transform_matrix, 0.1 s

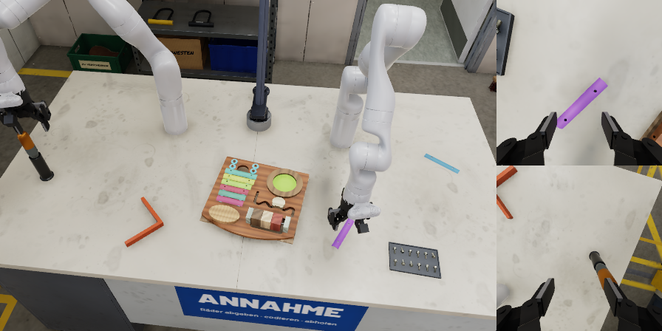R 388 -663 273, 0 2 -100, 25 -97 -2, 70. L 487 319 57, 0 0 -100, 27 -96 0, 64. Camera 1191 87 1103, -65 -7 -75, -11 99 0
right matrix: 0.967 0.255 -0.002 0.388 0.255 -0.967 0.015 -0.663 0.002 -0.016 -1.000 0.273; gripper: 0.070
left matrix: 0.963 0.270 0.004 0.487 0.270 -0.963 -0.002 0.319 0.004 0.003 -1.000 0.057; gripper: 0.064

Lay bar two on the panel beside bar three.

right matrix: 0.926 0.379 -0.003 0.371 0.379 -0.926 0.006 -0.710 0.000 -0.007 -1.000 0.272
left matrix: 0.963 0.270 0.004 0.487 0.270 -0.963 -0.001 0.319 0.004 0.002 -1.000 0.057
